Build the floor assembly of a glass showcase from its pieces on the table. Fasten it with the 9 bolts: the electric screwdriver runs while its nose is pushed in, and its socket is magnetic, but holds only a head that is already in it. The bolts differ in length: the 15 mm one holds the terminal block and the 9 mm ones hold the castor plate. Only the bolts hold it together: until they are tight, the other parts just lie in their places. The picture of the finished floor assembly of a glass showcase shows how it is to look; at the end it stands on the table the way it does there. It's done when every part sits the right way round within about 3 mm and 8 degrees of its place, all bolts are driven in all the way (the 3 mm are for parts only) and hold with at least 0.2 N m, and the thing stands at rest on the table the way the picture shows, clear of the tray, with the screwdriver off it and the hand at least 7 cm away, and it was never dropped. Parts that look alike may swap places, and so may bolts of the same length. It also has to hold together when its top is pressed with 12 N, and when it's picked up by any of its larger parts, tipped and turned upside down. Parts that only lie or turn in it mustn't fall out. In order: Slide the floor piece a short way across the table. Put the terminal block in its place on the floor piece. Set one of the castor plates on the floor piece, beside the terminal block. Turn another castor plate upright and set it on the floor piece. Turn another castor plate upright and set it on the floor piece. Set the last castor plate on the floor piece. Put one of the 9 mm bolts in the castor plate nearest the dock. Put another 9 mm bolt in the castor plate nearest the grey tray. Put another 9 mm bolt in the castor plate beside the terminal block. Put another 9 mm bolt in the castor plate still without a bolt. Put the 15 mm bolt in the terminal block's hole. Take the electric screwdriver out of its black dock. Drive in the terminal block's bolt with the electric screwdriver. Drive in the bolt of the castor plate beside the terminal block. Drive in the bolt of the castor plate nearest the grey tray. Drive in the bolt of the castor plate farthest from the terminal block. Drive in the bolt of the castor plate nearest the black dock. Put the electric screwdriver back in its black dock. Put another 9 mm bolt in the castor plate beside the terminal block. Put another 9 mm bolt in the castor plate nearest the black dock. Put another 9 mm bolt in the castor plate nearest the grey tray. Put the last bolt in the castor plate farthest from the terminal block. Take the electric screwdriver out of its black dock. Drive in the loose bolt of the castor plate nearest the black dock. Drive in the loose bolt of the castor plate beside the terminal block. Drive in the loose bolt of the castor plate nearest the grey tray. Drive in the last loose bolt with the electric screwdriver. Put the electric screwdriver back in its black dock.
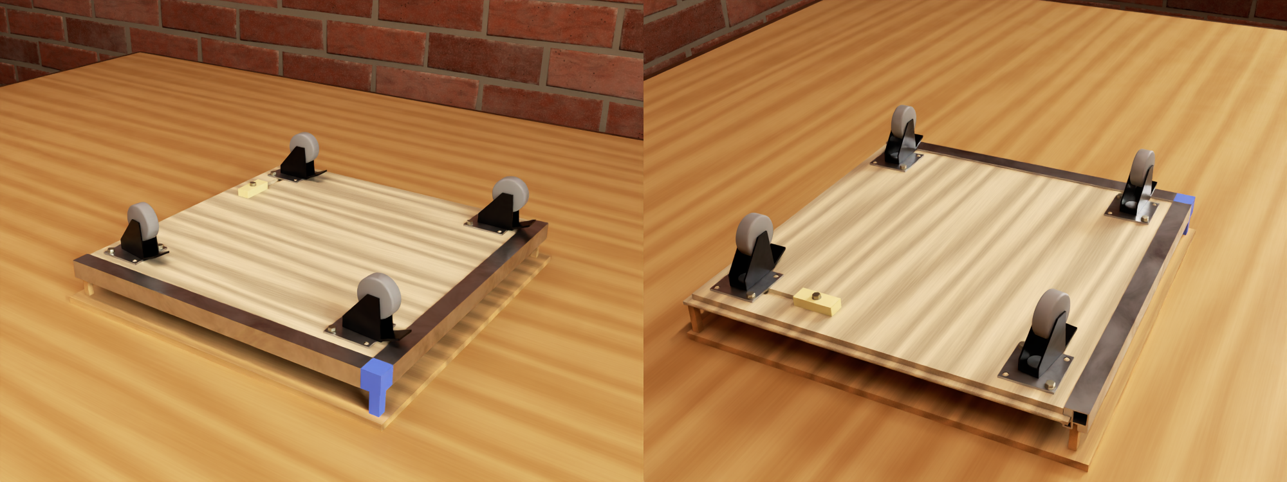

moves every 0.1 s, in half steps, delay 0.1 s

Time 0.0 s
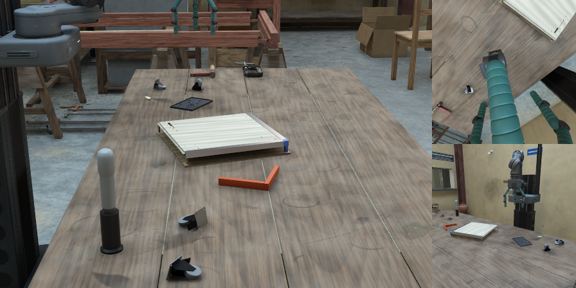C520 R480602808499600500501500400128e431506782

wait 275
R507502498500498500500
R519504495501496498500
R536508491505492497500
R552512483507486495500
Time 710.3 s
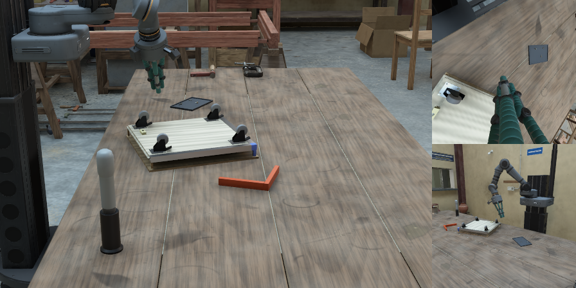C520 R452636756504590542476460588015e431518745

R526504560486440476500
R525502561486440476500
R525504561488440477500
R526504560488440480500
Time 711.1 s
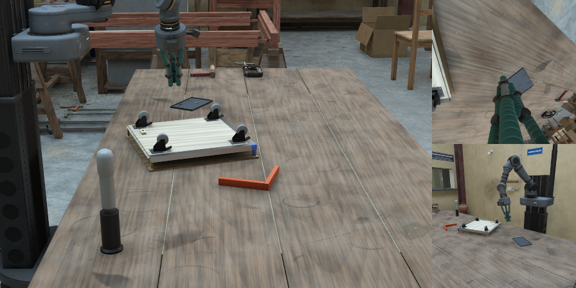C520 R463639783502596527405493531015e437515775

R526506560487438487500
R528504561489438488500
R528504561489438488500
R525506561489436488500
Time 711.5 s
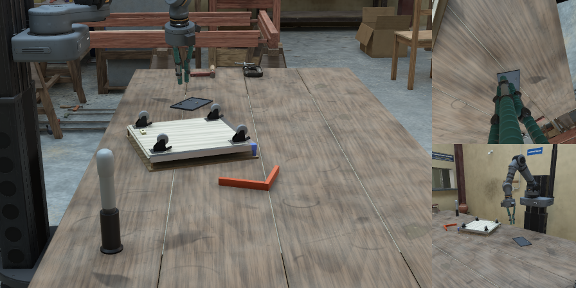C520 R469640797501598518401504484015e440516789

R522506562489436491500
R526504560488436493500
R527504558489438494500
R526506557490440497500
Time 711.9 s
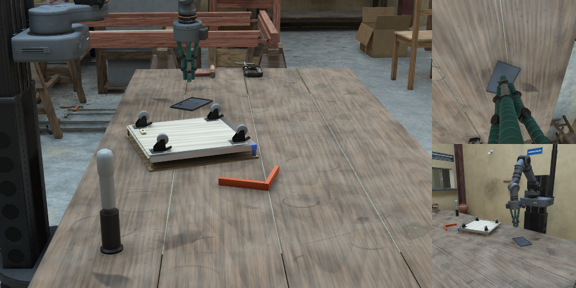C520 R474641810500600509422506438015e442518803

R523514555490442497500
R518526548491450498500
R514538537494462498500
R513548526497474497500
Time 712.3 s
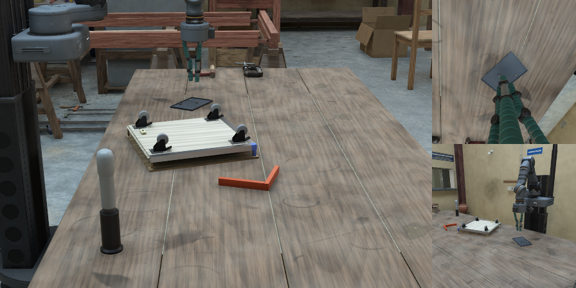C520 R479646822499600502454501411015e445522814

R510556516498484499500
R506560508
R503554503
R500542500
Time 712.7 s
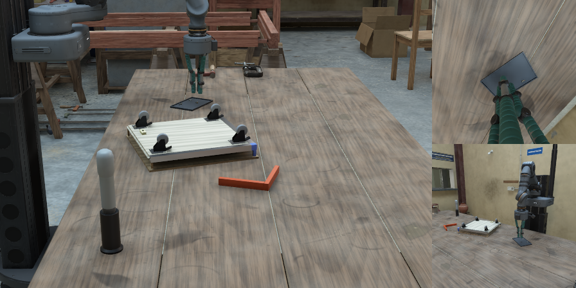C520 R481658825499600500463500407015e452532819

R498530499
R500516500
R502506501
hold
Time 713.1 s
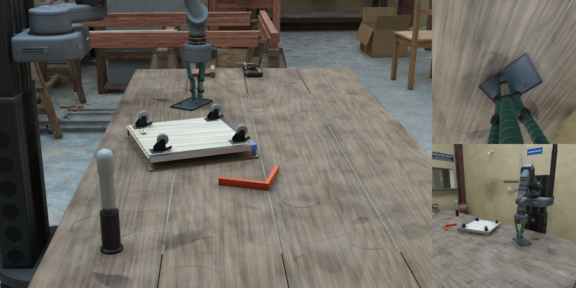C520 R481664825499600500463500407015e454537819

hold
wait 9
R500504500500494500500
R502508501500488500500
R503508500500486500500
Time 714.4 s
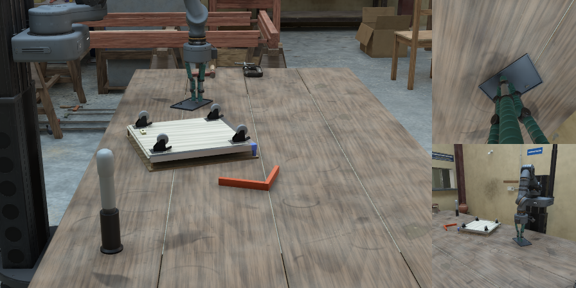C520 R480664825500600500464500407015e455538819

R503506500500486500500
R503504500500490500500
R503504500
R500506500
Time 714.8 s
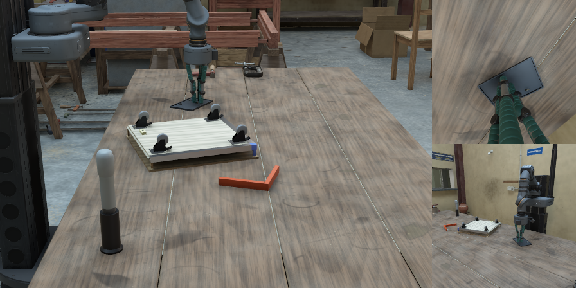C520 R481666825499600500473500404015e456539819

R500508500
R500508500
R500506500
R499506502
